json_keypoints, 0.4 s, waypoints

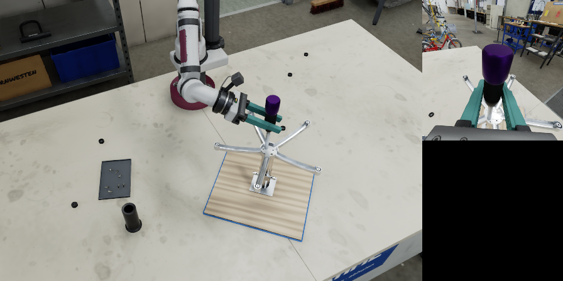R 476 42 271, 53 76 -37, 82 -57 1, 30. Camera 1041 -421 1014, -59 28 -75, 43 90 0
{"arm": {"points": [411.9, -50.1, 315.4, 454.9, 55.8, 270.8, 496.2, 27.3, 271.2]}}

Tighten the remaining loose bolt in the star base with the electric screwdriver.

{"arm": {"points": [431.1, -47.9, 338.7, 486.4, 49.4, 294.1, 503.0, 37.9, 294.2]}}
